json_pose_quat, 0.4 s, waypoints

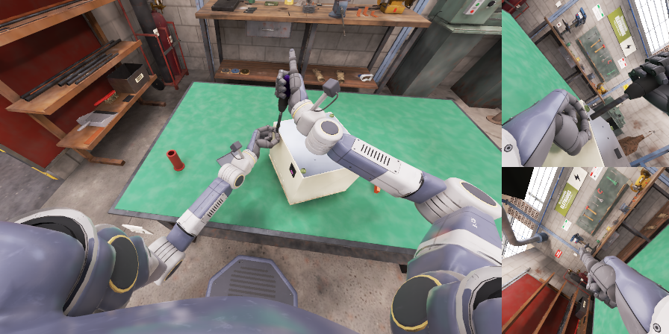R 591 23 1142, 36 92 13, 93 -37 8, 0, tips 65 95 80, 22 34 65, 6 31 59, -11 28 52, -28 41 71. L 567 -39 952, 38 -92 10, -93 -38 1, 0, tips 17 -40 105, 19 -53 107, 7 -44 65, -10 -42 58, -21 -41 53. Base. Camera 105 9 1377, 57 7 -82, 13 -99 0
{"right": {"position": [0.591, 0.023, 1.142], "rotation": [0.400, -0.530, -0.394, -0.636], "gripper": 0.000, "thumb": [0.065, 0.095, 0.080], "index": [0.022, 0.034, 0.065], "middle": [0.006, 0.031, 0.059], "ring": [-0.011, 0.028, 0.052], "little": [-0.028, 0.041, 0.071]}, "left": {"position": [0.567, -0.039, 0.952], "rotation": [0.415, 0.558, -0.372, 0.615], "gripper": 0.000, "thumb": [0.017, -0.040, 0.105], "index": [0.019, -0.053, 0.107], "middle": [0.007, -0.044, 0.065], "ring": [-0.010, -0.042, 0.058], "little": [-0.021, -0.041, 0.053]}, "base": [0.000, 0.000, 0.000]}

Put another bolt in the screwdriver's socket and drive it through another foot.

{"right": {"position": [0.591, 0.022, 1.139], "rotation": [0.399, -0.531, -0.395, -0.635], "thumb": [0.065, 0.096, 0.079], "index": [0.022, 0.034, 0.062], "middle": [0.006, 0.033, 0.058], "ring": [-0.011, 0.029, 0.051]}, "left": {"thumb": [0.017, -0.043, 0.104], "index": [0.019, -0.051, 0.106]}}
